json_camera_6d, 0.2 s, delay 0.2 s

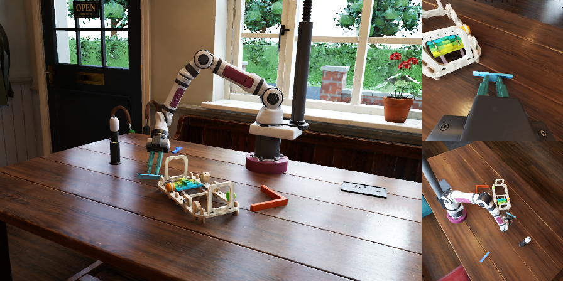R -209 116 1319, -8 82 -56, -100 -5 7, 16. Camera 471, 3 -97 -24
{"arm": {"position": [-0.209, 0.116, 1.319], "rotation": [-0.028, -0.563, -0.826, -0.996, -0.052, 0.070], "gripper": 0.016}}

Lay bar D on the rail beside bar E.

{"arm": {"position": [-0.195, 0.038, 1.286], "rotation": [-0.013, -0.550, -0.835, -1.000, -0.013, 0.023], "gripper": 0.007}}
